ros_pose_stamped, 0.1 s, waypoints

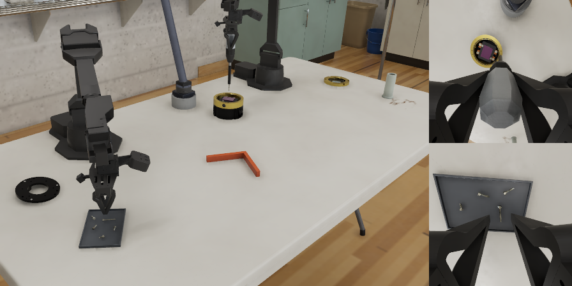R 459 -657 45, 0 1 -100, -84 54 0, 30. L 150 105 252, 1 1 -100, -73 69 0, 33. Camera 1310 -1138 703, -63 63 -45, 70 71 2
right_pose: {position: {x: 0.4588, y: -0.6570, z: 0.0452}, orientation: {x: -0.482, y: 0.876, z: 0.002, w: 0.002}}
right_gripper: {position: 0.0299}
left_pose: {position: {x: 0.1503, y: 0.1051, z: 0.2518}, orientation: {x: -0.396, y: 0.918, z: 0.000, w: 0.006}}
left_gripper: {position: 0.0331}

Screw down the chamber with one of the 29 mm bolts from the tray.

right_pose: {position: {x: 0.4589, y: -0.6570, z: 0.0454}, orientation: {x: -0.482, y: 0.876, z: 0.001, w: 0.003}}
right_gripper: {position: 0.0297}
left_pose: {position: {x: 0.1503, y: 0.1051, z: 0.2478}, orientation: {x: -0.399, y: 0.917, z: 0.000, w: 0.003}}
left_gripper: {position: 0.0287}
